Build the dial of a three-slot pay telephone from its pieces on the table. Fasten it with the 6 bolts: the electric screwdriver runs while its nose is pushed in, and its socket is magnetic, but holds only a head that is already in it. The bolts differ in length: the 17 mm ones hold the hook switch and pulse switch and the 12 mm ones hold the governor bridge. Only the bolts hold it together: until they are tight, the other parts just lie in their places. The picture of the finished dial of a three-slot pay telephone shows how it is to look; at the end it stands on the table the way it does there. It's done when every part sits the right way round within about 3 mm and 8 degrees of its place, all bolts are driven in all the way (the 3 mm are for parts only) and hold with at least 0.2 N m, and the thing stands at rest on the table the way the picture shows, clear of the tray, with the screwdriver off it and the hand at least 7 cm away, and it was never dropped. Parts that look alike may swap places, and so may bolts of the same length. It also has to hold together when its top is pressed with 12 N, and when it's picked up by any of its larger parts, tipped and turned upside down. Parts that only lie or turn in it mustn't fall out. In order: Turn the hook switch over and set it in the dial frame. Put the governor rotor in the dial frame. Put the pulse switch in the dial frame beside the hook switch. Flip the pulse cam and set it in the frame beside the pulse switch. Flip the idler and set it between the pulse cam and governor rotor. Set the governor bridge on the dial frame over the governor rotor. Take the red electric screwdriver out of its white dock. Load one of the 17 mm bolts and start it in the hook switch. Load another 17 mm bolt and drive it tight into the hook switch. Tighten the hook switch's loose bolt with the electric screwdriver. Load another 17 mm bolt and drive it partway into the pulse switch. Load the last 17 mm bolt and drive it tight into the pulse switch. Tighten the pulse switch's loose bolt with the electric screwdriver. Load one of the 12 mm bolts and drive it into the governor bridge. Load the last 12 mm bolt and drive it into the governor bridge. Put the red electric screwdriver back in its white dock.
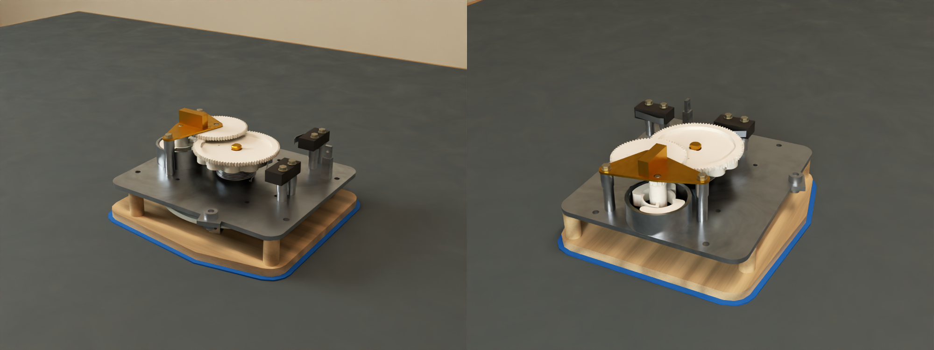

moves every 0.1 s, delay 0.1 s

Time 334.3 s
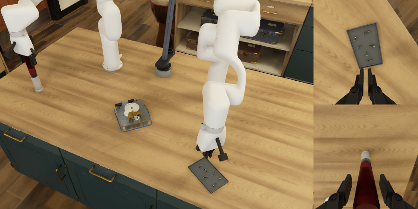C543 R334698550499600500410499543060e421604603 L551719417500600501406500467008e573609509

R500500500
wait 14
R500500500500500500460
hold
hold
hold
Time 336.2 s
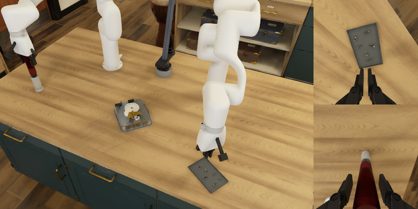C543 R334698550499600500410499543053e421604603 L551719417500600501406500467008e573609509

hold
hold
hold
hold
hold
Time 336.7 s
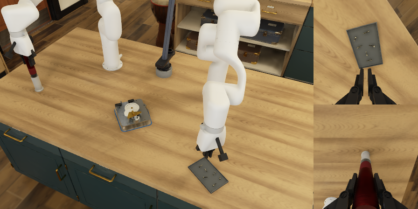C543 R334698550499600500410499543036e421604603 L551719417500600501406500467008e573609509

hold
hold
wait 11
R500496500 L500501500501504499500
R500490500 L499502500501508499500
R501477500 L498505501502515498500
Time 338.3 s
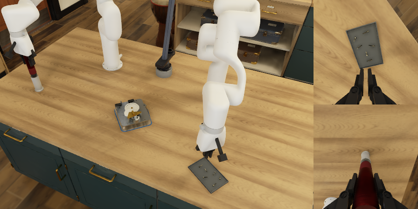C543 R334698550499600500410499543036e421603603 L551719417501600501404501471008e573609508

R500466500 L499508501503522497500
R499460500 L498510502504527497500
R499459500 L499510502505529497500
R499459500 L498510503506529497500
R499459500 L498511502506530498500
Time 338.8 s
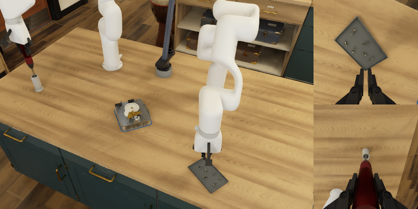C543 R334680550499600500410500543036e425603605 L550724418508599507402507516008e572611504

R502465493500500499500 L497510502507530498500
R506475482501500498500 L499510502507528498500
R513486469501500498500 L497510502507528499500
R518493459501500498500 L499510501507526499500
R523499453501499497500 L499507501506520499500
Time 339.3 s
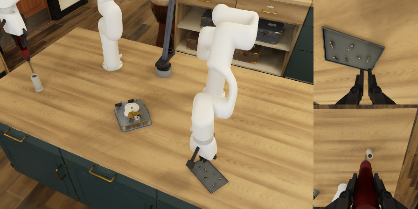C543 R338666541502600501410501544036e424603604 L549730419516598513426504567008e571615498

R524501455501499497500 L498504501504513500500
R526500456501500497500 L499502500502507500500
R530500456501500497500
R532500458501500497500
R533498461501500497500
